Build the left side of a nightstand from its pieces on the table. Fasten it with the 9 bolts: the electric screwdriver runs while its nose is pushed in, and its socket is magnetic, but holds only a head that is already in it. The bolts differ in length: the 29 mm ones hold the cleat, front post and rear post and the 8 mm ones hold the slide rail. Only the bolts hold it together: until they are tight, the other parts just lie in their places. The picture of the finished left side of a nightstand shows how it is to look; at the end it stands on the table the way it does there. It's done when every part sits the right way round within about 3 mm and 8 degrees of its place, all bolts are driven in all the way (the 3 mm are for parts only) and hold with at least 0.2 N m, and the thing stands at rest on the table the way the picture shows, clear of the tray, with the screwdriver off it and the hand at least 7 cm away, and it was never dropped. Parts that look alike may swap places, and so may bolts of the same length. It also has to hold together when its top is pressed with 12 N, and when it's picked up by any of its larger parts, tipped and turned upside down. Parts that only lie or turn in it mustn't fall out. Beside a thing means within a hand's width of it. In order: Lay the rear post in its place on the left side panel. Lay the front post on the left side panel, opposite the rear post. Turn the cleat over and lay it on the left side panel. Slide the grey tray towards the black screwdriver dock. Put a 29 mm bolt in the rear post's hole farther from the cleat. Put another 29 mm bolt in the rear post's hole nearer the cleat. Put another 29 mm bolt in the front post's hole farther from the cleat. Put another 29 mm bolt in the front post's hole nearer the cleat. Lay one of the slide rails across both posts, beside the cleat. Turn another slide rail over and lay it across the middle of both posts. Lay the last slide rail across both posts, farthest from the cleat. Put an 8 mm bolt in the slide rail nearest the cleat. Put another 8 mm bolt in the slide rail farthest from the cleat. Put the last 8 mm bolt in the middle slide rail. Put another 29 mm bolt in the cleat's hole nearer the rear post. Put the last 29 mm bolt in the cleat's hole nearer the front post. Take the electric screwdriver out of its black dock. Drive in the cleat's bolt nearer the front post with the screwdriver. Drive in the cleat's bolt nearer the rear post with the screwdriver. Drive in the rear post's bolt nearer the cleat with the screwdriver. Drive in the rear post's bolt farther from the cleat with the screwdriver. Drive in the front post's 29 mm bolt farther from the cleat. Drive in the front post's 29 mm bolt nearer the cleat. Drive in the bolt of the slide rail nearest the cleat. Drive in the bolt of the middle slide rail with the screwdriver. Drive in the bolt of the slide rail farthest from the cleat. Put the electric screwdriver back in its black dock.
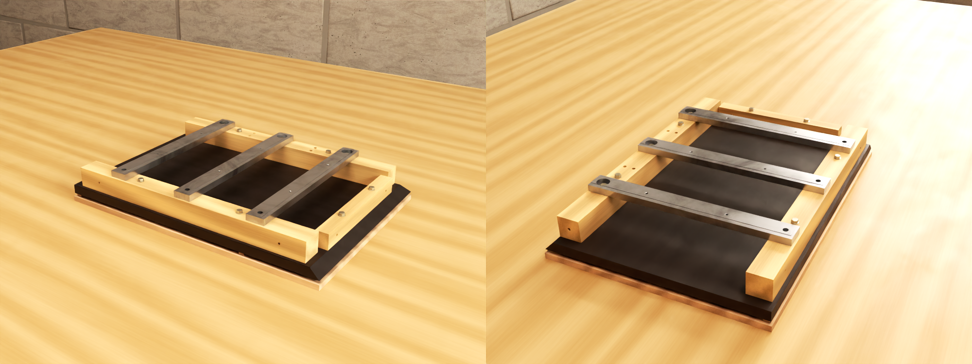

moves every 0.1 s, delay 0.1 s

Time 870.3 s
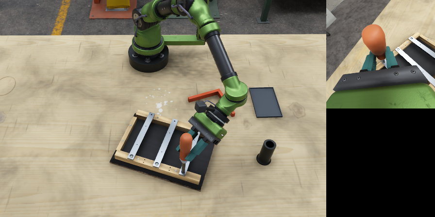C550 R514708382437559450438500578029e521644476

hold
hold
hold
hold
hold
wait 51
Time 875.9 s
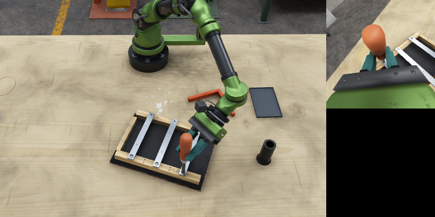C550 R514708382437559450438501578029e522644476

hold
hold
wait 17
R501505501
R501502501
R501498501
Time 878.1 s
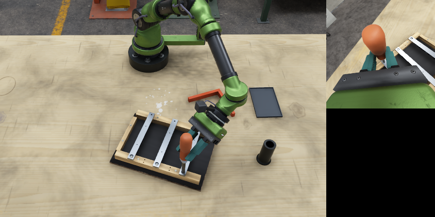C550 R514708382437559450438500578029e522644476

R500493501
R502488501501499499500
R507481502501497499500
R515482504501493500500
R524486505500488500500
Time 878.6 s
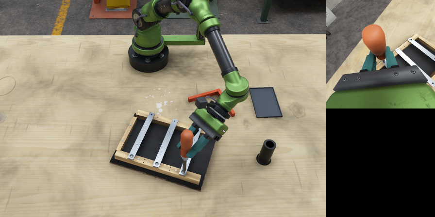C550 R516702382439560448436500576029e520640479

R535488507500483500500
R548490509500478500500
R554492511500475500500
R554495513500474500500
R553495514500475500500
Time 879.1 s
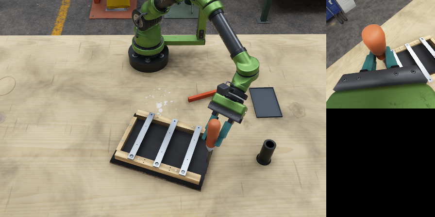C550 R536697386459560432414500552029e520634486

R556494515500475500500
R558492516500474500500
R557492515500474500500
R554491514500475500500
R548493513500478499500
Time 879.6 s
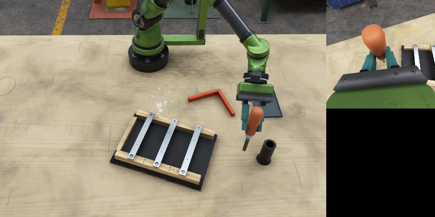C550 R565694394494560421400500507029e519630493

R539495511500482499500
R527498509499487500500
R516503506499492500500
R507509503
R502515500
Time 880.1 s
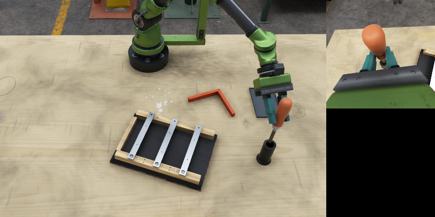C550 R584693400518560422403500477029e520630493

R500521500
R500525500
R500528500
R499529499
R499527500
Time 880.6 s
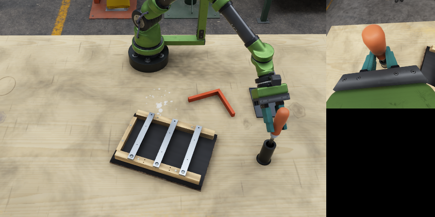C550 R584706400518560422403500477029e525634491

R499522500
R500515501
R500509501
R500505500
R500503500
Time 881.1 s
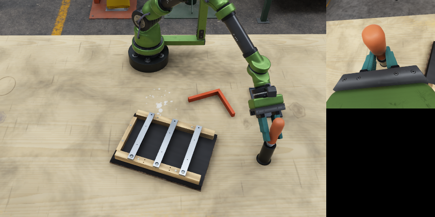C550 R584716400518560422403500477029e528638491

R501502500
R500502500
hold
hold
hold
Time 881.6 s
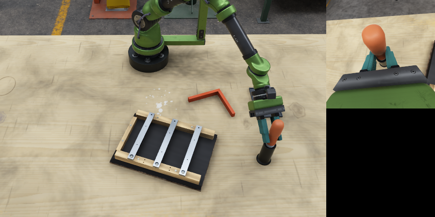C550 R584717400518560422403500477029e529638490

hold
hold
R500500500501500500529
hold
hold
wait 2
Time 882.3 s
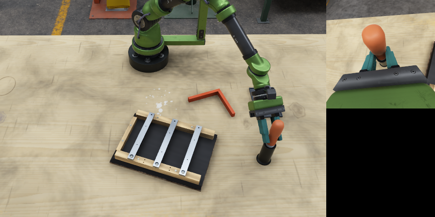C550 R584717400518560423403500477037e529638490

hold
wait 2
R500500501
R499499505
R498497511
R495493520
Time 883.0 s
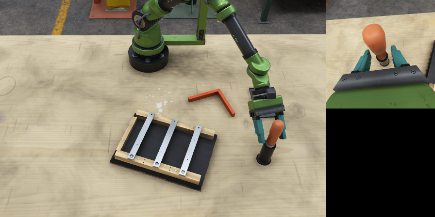C550 R584716401518560423403500477058e528637492

R493489527e487482515
R491482530e480479514
R492479530e477479513
R494481523
R496487515
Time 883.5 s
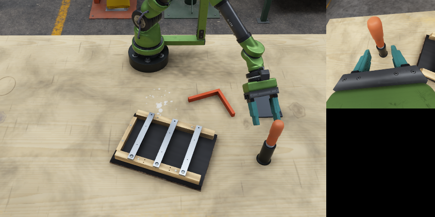C550 R580708416519560422403501477058e519627499

R498494507
R499498502
R500500500
hold
hold
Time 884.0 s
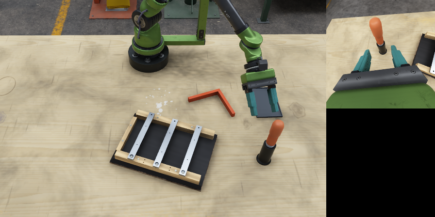C550 R579705418518560422403500477058e518626501

hold
hold
hold
hold
hold
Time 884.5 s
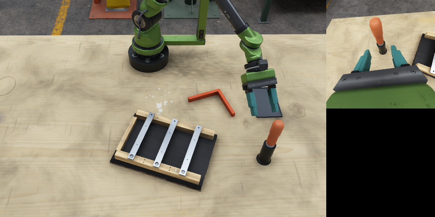C550 R579706418518560423403500477058e518626501

hold
hold
hold
hold
hold
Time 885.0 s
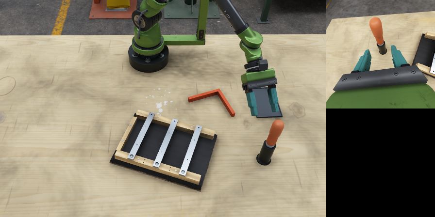C550 R579706418518560423403500477058e518626501

done
